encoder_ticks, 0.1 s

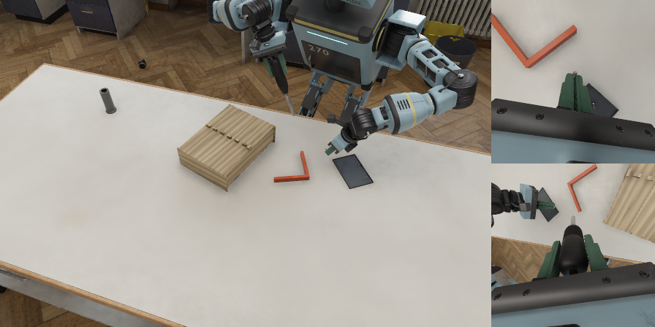R joints 136 23 -74 86 112 -89 44, 515 -19 349, 1 42 -91, 43 -82 -38, 36. L joints 130 54 -111 105 112 -57 121, 505 208 85, -1 -44 -90, -98 17 -7, 2. Torso joints 353. Base. Camera 1453 501 1107, -54 -38 -75, -56 83 -2
3593,2309,1210,3026,3322,1034,2545,36,3529,2664,782,3241,3323,1400,3420,2,353,0,0,2048

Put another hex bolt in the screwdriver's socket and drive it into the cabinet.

3592,2310,1210,3026,3322,1035,2544,0,3475,2660,842,3233,3426,1472,3410,0,354,0,0,2048
